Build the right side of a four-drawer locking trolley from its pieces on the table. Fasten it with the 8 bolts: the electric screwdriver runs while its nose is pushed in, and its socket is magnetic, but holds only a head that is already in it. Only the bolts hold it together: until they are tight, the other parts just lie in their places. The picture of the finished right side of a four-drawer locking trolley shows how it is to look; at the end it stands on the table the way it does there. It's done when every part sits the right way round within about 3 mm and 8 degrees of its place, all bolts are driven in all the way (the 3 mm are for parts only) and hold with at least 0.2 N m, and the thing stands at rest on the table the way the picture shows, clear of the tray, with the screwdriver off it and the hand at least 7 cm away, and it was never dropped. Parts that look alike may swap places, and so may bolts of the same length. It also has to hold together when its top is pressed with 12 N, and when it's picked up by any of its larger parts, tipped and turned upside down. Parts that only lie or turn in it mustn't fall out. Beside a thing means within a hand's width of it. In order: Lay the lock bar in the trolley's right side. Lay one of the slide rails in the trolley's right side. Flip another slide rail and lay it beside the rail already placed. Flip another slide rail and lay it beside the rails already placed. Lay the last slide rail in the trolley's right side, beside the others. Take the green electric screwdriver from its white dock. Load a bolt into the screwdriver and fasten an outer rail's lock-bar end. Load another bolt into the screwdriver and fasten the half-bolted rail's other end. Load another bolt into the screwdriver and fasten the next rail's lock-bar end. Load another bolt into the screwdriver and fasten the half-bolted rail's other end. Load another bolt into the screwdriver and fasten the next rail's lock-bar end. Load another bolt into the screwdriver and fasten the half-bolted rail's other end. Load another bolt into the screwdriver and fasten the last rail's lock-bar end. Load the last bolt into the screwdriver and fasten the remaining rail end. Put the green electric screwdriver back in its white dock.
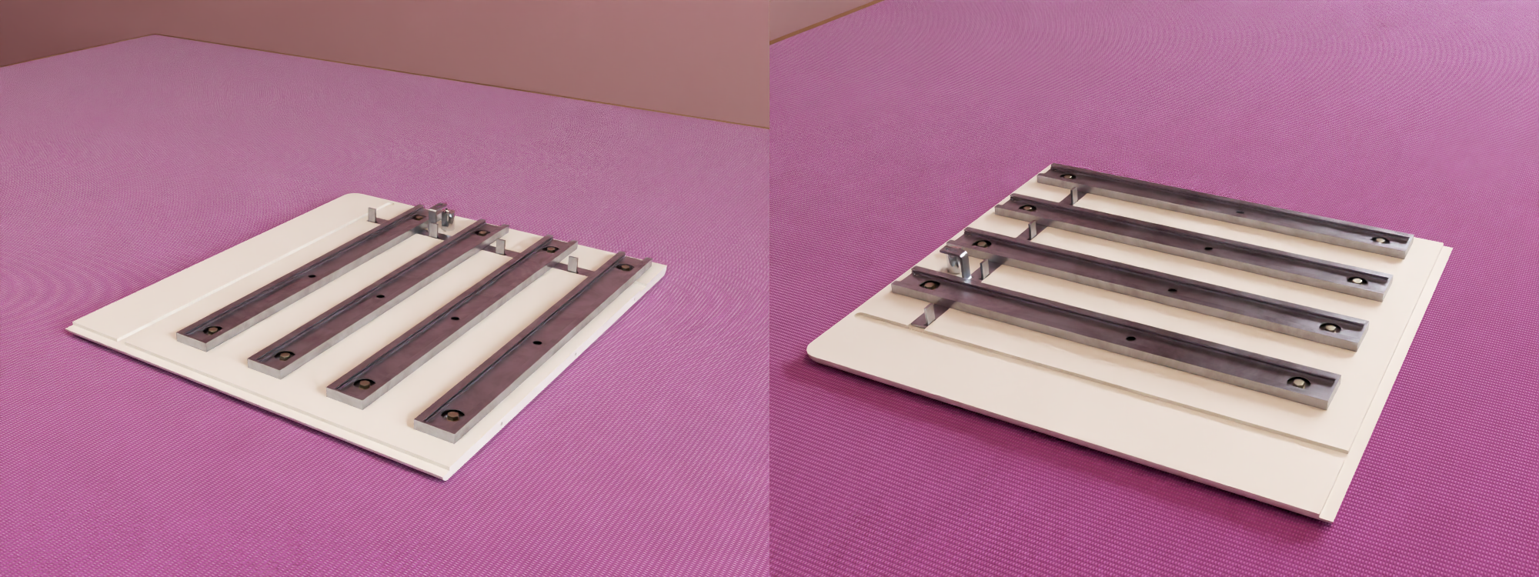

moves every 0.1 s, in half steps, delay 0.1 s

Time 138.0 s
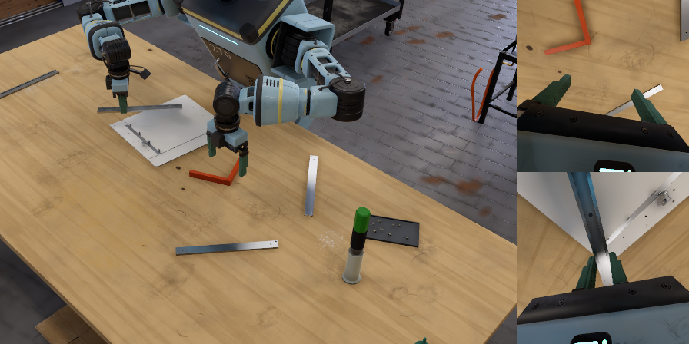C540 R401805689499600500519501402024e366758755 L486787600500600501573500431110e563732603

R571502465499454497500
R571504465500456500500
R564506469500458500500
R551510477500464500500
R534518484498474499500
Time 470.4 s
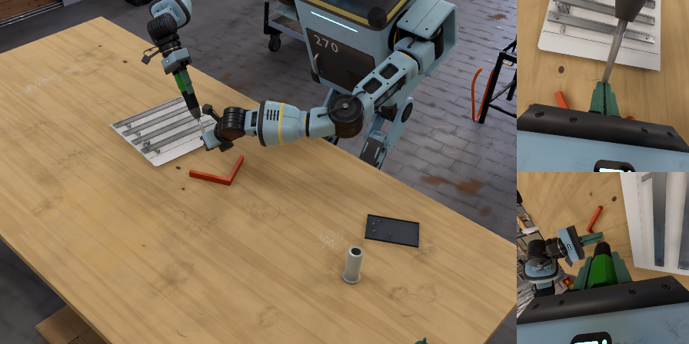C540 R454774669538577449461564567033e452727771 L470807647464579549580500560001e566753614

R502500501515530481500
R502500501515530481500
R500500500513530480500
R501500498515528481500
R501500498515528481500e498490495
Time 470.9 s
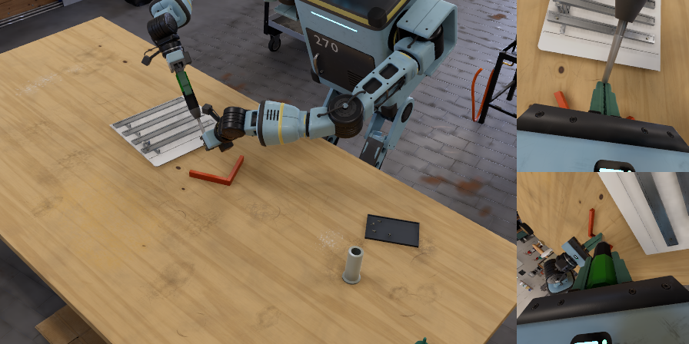C540 R454774669538577449493558582033e452726771 L470807647464579549580500560001e566753614

R501500498512526482500
R500500500509520487500
R502500501506514492500
R500500500505508496500
hold
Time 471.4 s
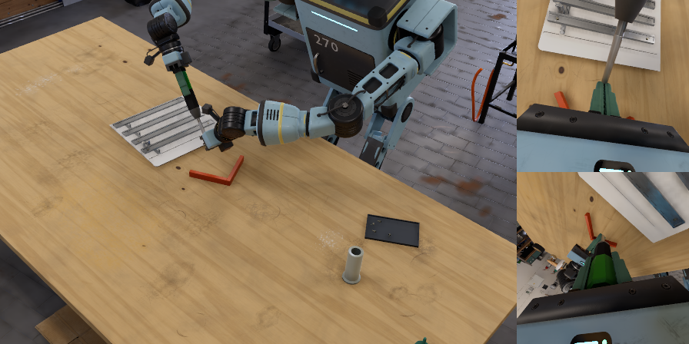C540 R454774669538577449514550585033e452725771 L470807647464579549580500560001e566752614

R501500498
R501500498500500500500
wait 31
L499500502502500501515
L499500502502500501508
L502500501
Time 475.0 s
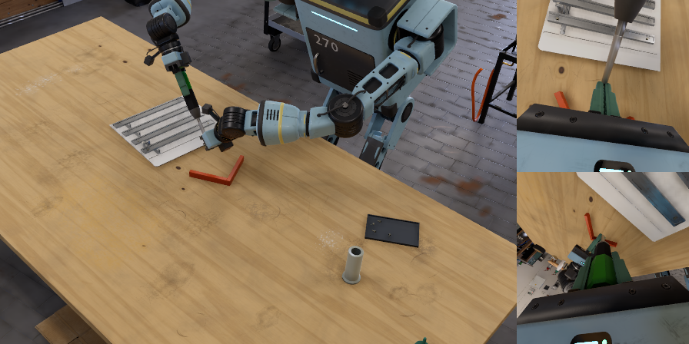C540 R454775669538577449514550586033e452725771 L470807647463579550580500560009e566752615

hold
R499494502 L502496496
R496488507 L505490491
R492478514 L512482486
R491472520 L520478479498502499500
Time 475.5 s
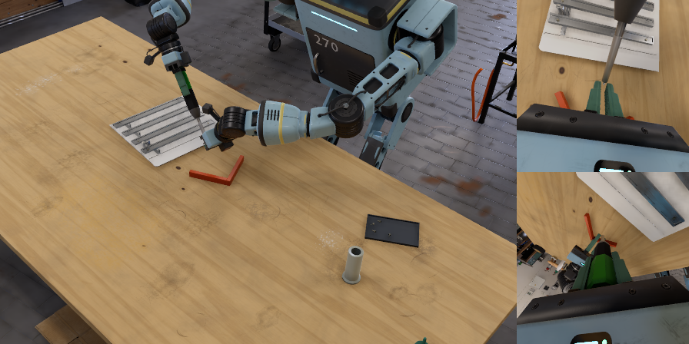C540 R453773670538577449514550586033e452724772 L470806646463579550580500560009e568752612

R492472528503496504500 L531480471496506500500
R496480532506490510500 L546488465494512499500
R502488535509482516500 L563500459491516500500
R506492544514476521500 L578506451488520501500
R509490550516472525500 L588508445487524500500
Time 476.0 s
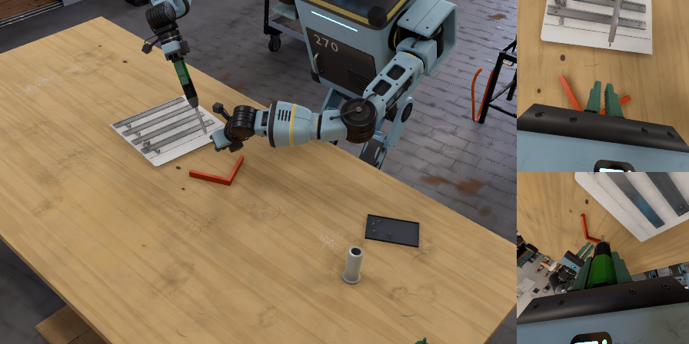C540 R452769678536583457501545589033e453722776 L483803637468582548585503552009e579750601

R510488553518472526500 L595506444486524497500
R508486554518472526500 L597506445485524499500
R509488555516472525500 L595506444485526499500
R510488553516470525500 L595506444486526497500e570480462
R510490553518470526500 L593506445486524497500
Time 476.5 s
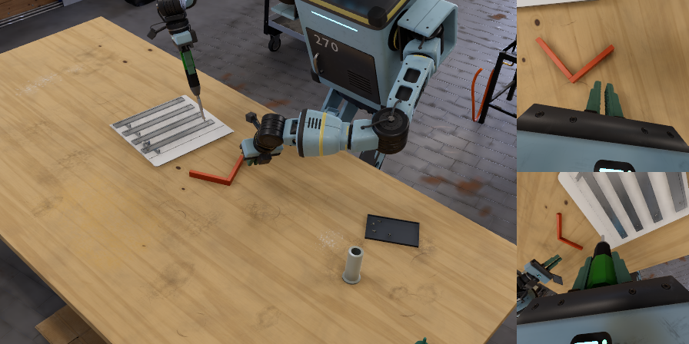C540 R455766693522595480468527591033e455719780 L508804622479588542595508531009e598747590

R508492549518472526500 L591508444487524500500
R506496544516474525500e502488508 L593508445487524500500
R504500536514476521500 L594508443485524499500e571482481
R505506530510482515500e504498509 L595506442486524497500
R502514522507490508500 L588498438485524499500
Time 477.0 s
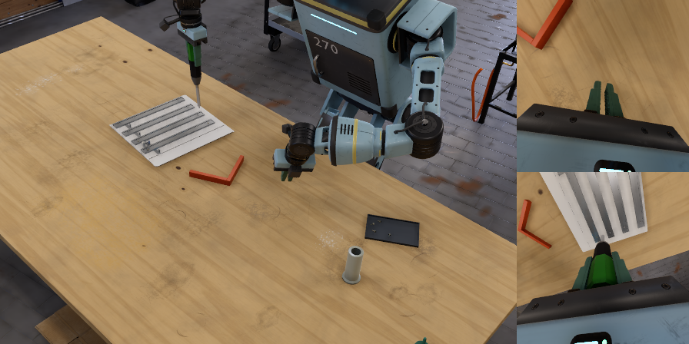C540 R456765704502600497443504582033e456716783 L533806607487593533599511508009e618742583

R503540515 L591514444486524497500e569482494
R500534504 L586500441484524500500
R501534503 L588506441485524499500
R501528503 L590510441486524497500
R500514500 L589504439485524499500
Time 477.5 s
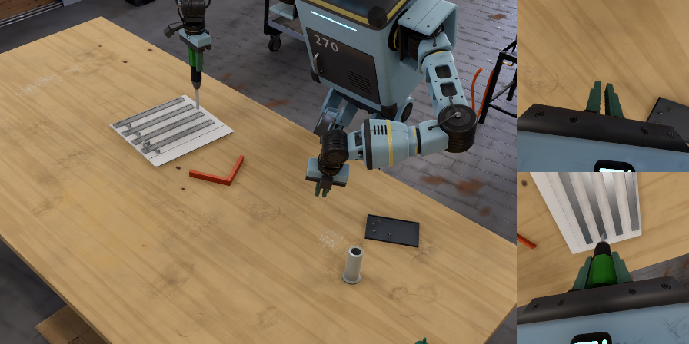C540 R456774707501600500441500581033e456718784 L557808592495597522598509484009e637737583

L591504440487524500500
R501500498 L592504442488524498500
R500498500 L591504444485524499500
L588506445485524499500
L583506447485522499500
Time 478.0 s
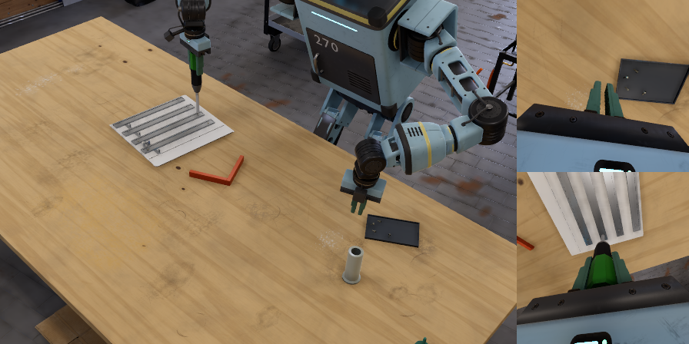C540 R456776707501600500441500581033e456719784 L582809576498600510592505461009e656733588

L576506452488520498500
L561510462489516499500
L539520473494510499500
L522530484496506500500
L507532495e495502497
